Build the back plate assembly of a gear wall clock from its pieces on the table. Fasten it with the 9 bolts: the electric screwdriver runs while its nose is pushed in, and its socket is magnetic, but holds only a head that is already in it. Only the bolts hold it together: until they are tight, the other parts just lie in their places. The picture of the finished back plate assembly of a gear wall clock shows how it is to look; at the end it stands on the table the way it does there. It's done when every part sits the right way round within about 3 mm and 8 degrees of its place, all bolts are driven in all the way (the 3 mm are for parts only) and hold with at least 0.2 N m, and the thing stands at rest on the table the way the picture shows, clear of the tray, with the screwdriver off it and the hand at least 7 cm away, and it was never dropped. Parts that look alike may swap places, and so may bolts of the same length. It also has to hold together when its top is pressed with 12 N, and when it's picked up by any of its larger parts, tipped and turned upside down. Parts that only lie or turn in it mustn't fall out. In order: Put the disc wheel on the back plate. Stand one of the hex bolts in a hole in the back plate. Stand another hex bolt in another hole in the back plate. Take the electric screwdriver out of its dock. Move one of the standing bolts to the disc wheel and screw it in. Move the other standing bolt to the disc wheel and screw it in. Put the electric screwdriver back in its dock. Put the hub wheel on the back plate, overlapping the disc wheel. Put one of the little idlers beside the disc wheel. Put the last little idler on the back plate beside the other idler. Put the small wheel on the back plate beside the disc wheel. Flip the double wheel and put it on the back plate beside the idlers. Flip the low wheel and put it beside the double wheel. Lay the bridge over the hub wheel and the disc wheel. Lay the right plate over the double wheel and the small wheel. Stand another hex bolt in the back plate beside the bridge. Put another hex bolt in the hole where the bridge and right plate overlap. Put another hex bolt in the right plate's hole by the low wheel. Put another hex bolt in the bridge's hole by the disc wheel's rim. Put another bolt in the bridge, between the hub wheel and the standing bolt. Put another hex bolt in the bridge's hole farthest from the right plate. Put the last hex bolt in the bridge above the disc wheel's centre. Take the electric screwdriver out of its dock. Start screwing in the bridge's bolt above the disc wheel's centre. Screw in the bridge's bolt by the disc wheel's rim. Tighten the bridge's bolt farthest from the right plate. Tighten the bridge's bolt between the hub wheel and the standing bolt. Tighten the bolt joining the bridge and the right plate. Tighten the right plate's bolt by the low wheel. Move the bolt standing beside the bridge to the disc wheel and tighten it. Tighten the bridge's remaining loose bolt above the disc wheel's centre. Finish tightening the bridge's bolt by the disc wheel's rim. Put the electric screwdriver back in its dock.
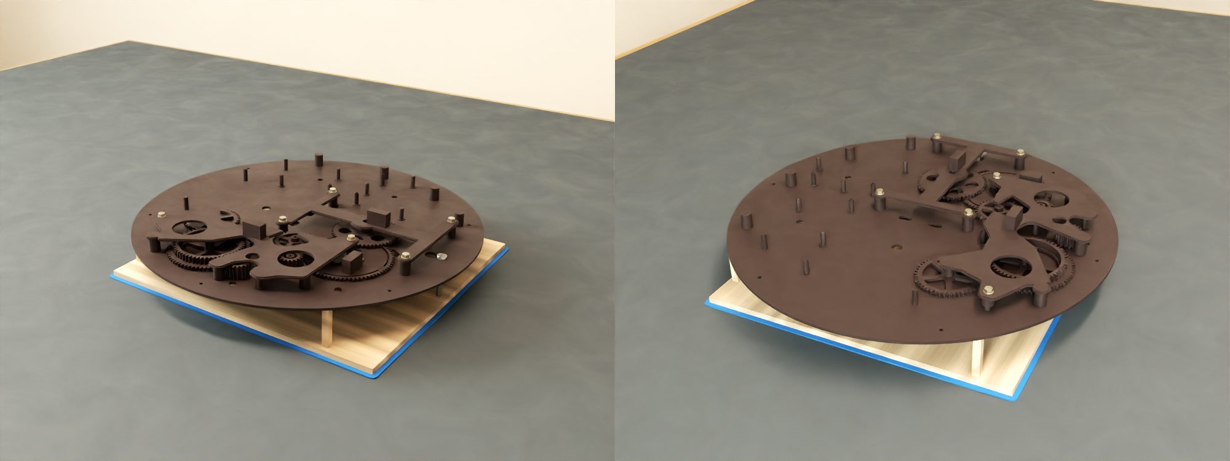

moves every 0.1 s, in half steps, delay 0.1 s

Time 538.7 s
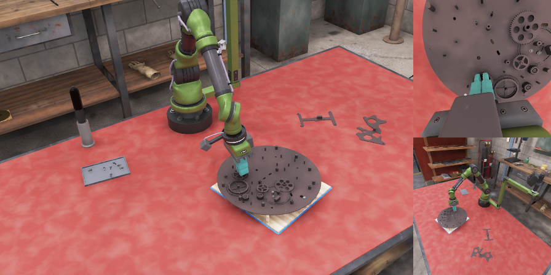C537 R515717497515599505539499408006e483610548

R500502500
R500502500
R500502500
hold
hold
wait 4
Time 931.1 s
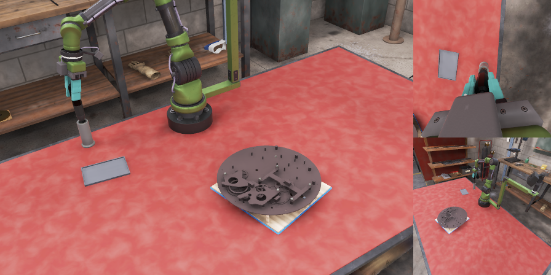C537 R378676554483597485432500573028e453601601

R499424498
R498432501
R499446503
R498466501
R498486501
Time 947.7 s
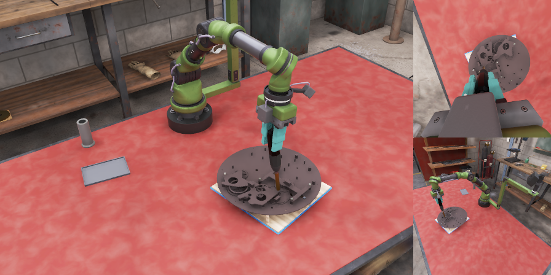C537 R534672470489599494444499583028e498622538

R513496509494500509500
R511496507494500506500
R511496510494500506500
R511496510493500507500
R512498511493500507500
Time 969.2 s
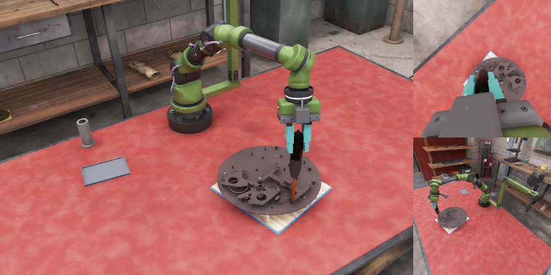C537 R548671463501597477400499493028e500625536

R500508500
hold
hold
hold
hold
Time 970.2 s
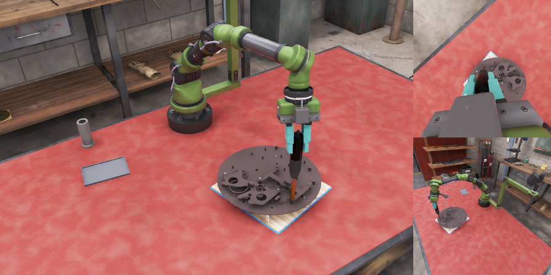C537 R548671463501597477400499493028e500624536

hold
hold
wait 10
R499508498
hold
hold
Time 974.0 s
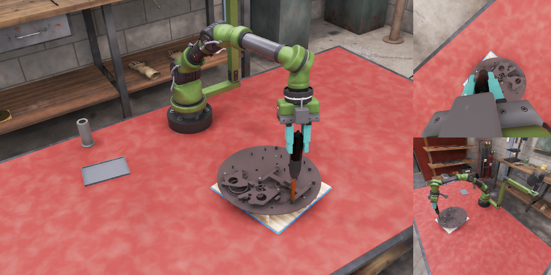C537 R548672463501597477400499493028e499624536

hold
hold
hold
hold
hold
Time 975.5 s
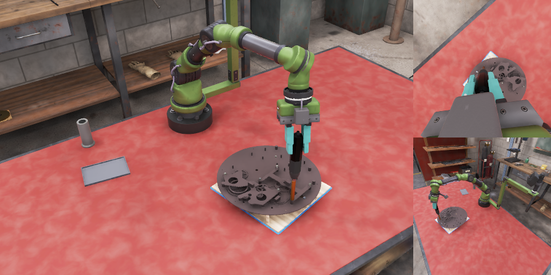C537 R548672463501597477400499493028e499624536

hold
hold
hold
hold
hold
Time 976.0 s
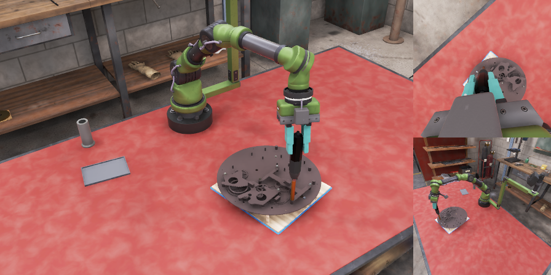C537 R548672463501597477400499493028e499624536

hold
hold
hold
hold
hold
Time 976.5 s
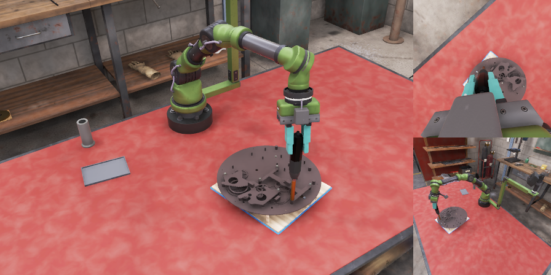C537 R548672463501597477400499493028e499624536

hold
hold
hold
hold
hold
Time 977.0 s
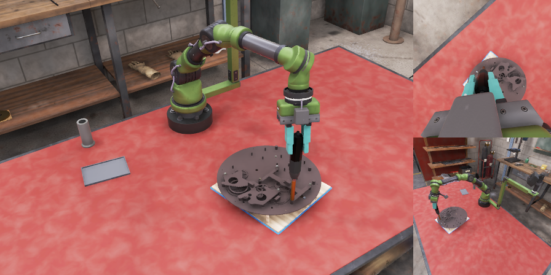C537 R548672463501597477400499493028e499624536

hold
hold
hold
hold
hold
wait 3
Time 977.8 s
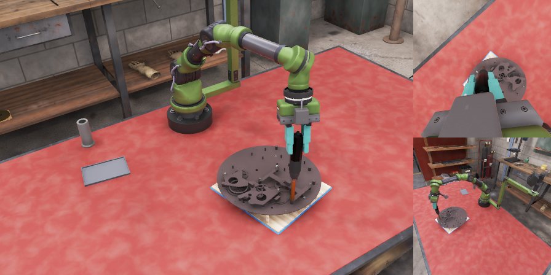C537 R548672463501597477400499493028e499624536

hold
hold
hold
hold
hold
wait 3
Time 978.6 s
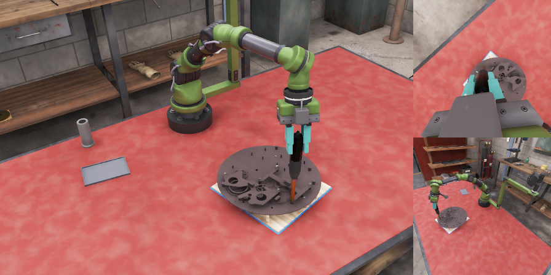C537 R548672463501597477400499493028e499624536

hold
hold
hold
hold
hold
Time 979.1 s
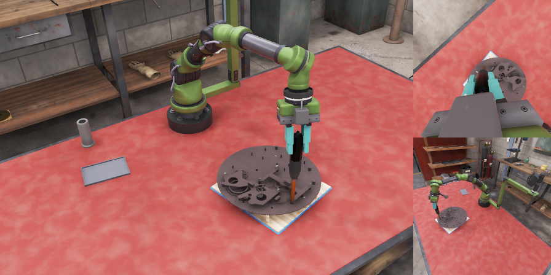C537 R548672463501597477400499493028e499624536

hold
hold
hold
hold
hold
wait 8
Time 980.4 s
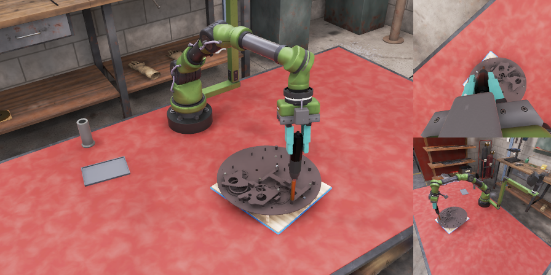C537 R548672463501597477400499493028e499624536

hold
hold
hold
R500506500
R500500500
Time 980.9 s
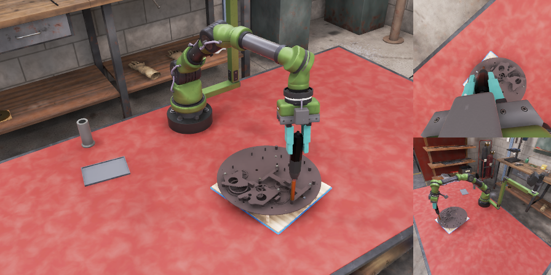C537 R548672463501597477400499493028e499624537

R501490502
R506474506
R516456514
R529456524
R543462535
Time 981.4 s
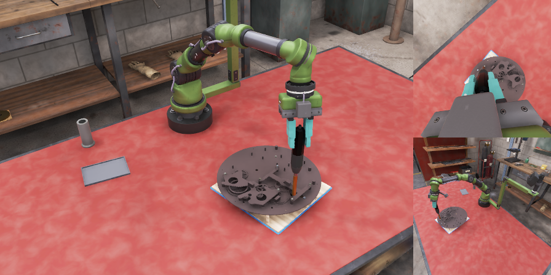C537 R551666465501597477400499493028e503626537

R551472544
R546484544
R533494534
R519498523
hold
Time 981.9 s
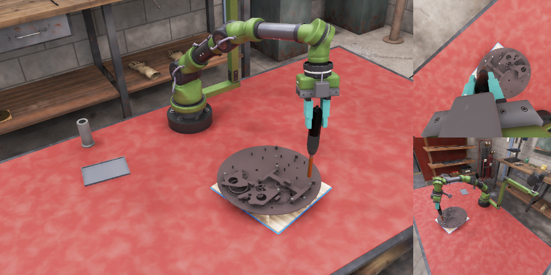C537 R562661475501597477400499493028e509626541

R502498503
hold
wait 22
R500500500
R501508502
R502520503
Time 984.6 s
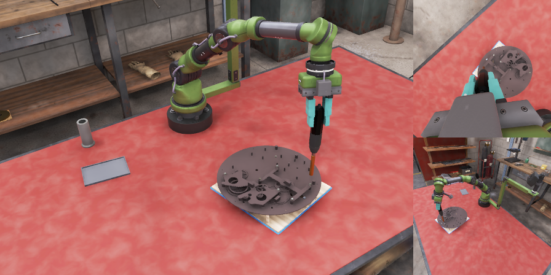C537 R563662476501597477400499493028e508625542

R500530504
R499536506
R499528503
R501516502
hold
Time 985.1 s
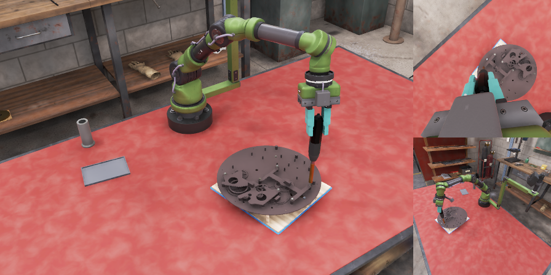C537 R563670477501597477400500493028e506623543

hold
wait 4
R498500501
R497500499501500497500
hold
R497498499
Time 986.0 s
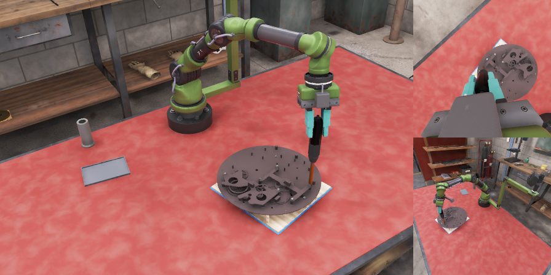C537 R563670477502597477400501493028e505622543

hold
hold
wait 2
R500502500
R500506500
R500506500
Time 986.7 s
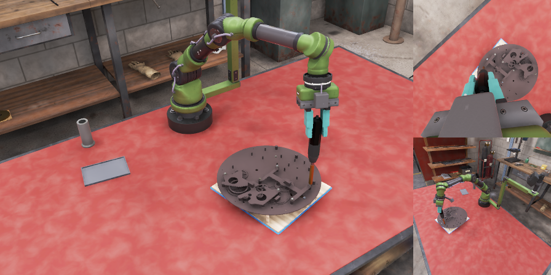C537 R562670477502597477400501493028e505622543

R499506498
R500506500
R500506500
hold
R500508500
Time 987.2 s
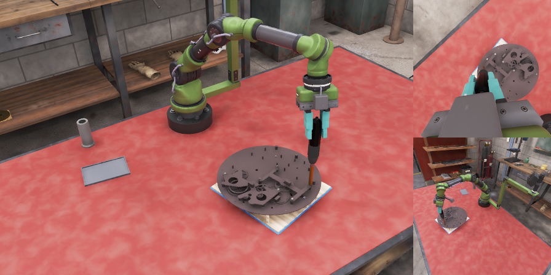C537 R562671477503597477400501493028e505622543

hold
hold
R502506499
hold
hold
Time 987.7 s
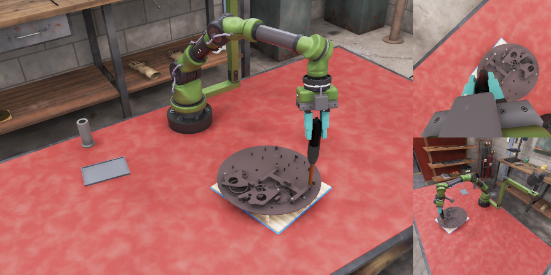C537 R562672477502597478400501493028e505622543

hold
hold
hold
hold
hold
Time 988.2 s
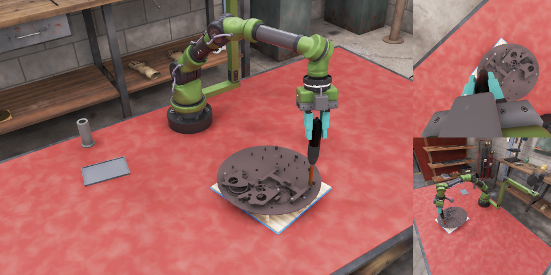C537 R562672477502597478400501493028e505622543

hold
hold
hold
hold
hold
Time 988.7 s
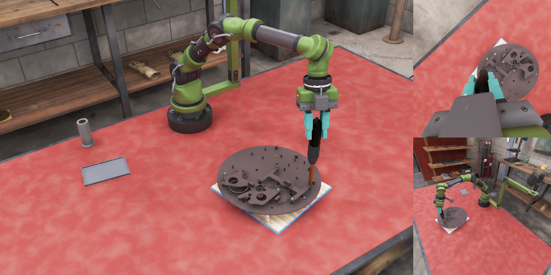C537 R562672477502597478400501493028e505622543

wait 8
R500506500
R500508500
hold
hold
hold
hold
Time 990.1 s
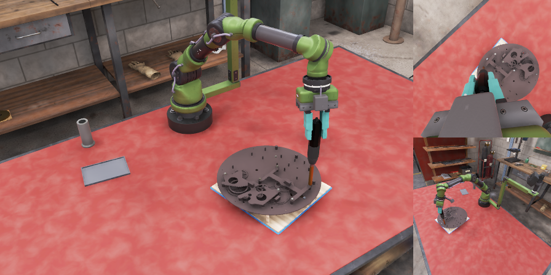C537 R562672477502597477400501493028e504622543

hold
hold
hold
hold
hold
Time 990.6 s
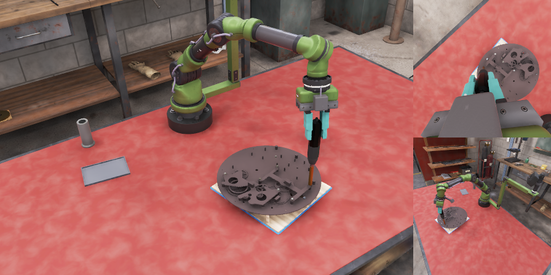C537 R562672477502597477400501493028e504622543

hold
hold
hold
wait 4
R500506500
R500508500
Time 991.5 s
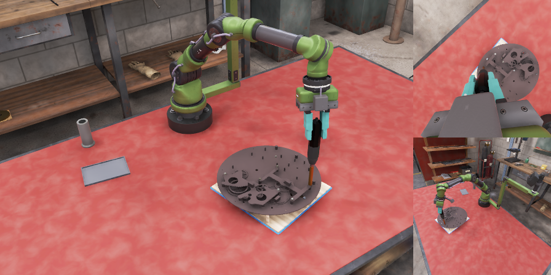C537 R562672477502597477400501493028e504622543

R500510500
hold
hold
R500510500
hold
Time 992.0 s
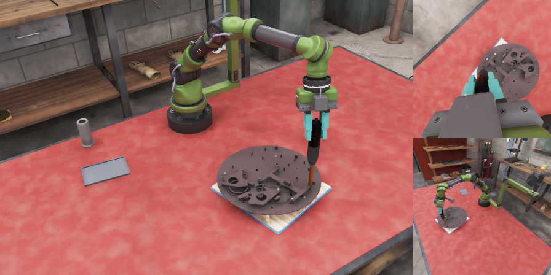C537 R562672477503597477400501493028e504621543

R503512501
hold
hold
hold
R500510500
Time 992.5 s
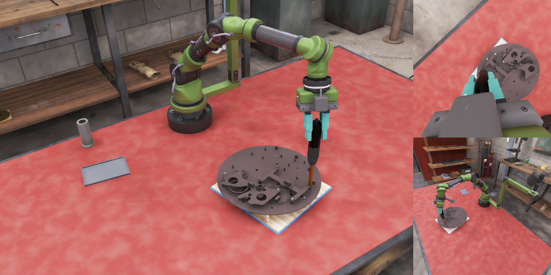C537 R562673477502597477400501493028e504621543

hold
hold
hold
hold
hold
